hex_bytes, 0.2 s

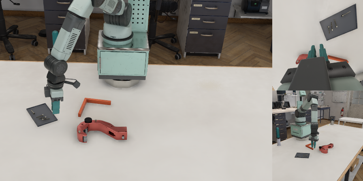R -302 992 1298, -7 100 -2, -34 0 94, 16. Camera 1091, 3 56 83, 100 -5 0

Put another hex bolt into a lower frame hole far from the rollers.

8C397E870833AD9741DE6
